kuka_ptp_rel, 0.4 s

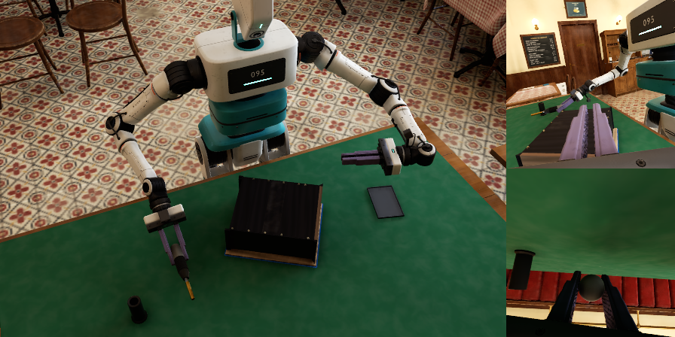R joints -27 47 5 112 -164 19 36, 499 -411 828, 91 3 -42, 0 100 7, 33. L joints 55 45 -55 59 -28 101 -96, 459 182 1019, -33 -94 -4, -94 33 -1, 9. Torso joints 363. Base. Camera 1447 -502 2160, -66 24 -71, 36 93 -2

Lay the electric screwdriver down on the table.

R: PTP_REL {A1 1.57, A2 -6.73, A3 -0.55, A4 -8.24, A5 3.01, A6 -8.07, A7 -13.72}
R: GRIP(0.8)
L: PTP_REL {A1 -0.07, A2 0.02, A3 0.00, A4 0.03, A5 -0.02, A6 -0.02, A7 -0.08}
L: GRIP(9.7)
